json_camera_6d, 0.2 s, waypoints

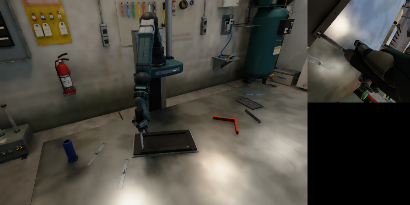R -99 113 701, -65 72 -24, 75 57 -35, 0, tips 67 96 77, 21 34 74, 5 34 71. Base. Camera 600, -5 -88 -47
{"arm": {"position": [-0.099, 0.113, 0.701], "rotation": [0.118, 0.404, 0.907, 0.748, 0.565, -0.349], "gripper": 0.000, "thumb": [0.067, 0.096, 0.077], "index": [0.021, 0.034, 0.074], "middle": [0.005, 0.034, 0.071]}, "base": [0.000, 0.000, 0.000]}

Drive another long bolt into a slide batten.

{"arm": {"position": [-0.102, 0.113, 0.698], "rotation": [0.112, 0.397, 0.911, 0.752, 0.565, -0.339], "gripper": 0.000, "thumb": [0.064, 0.096, 0.079], "index": [0.022, 0.036, 0.066], "middle": [0.005, 0.037, 0.062]}, "base": [0.000, 0.000, 0.000]}
